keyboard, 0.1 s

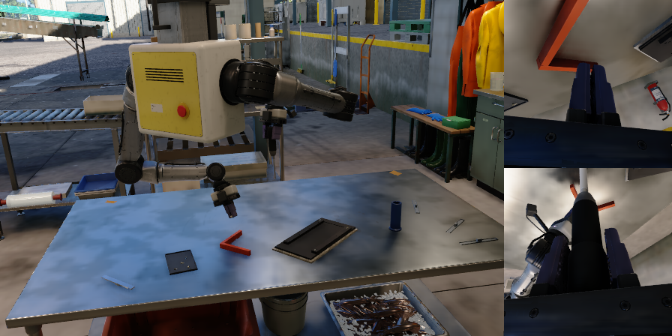R 53 444 1773, -14 97 -22, 75 -4 -66, 35. L -111 717 1663, 33 87 -38, 91 -39 -12, 2. Base. Camera 819, -2 31 95, 100 5 0

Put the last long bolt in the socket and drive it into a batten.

R> a2 r2 w8 x35 L> d12 r5 w12 k4 q2 j1 z2
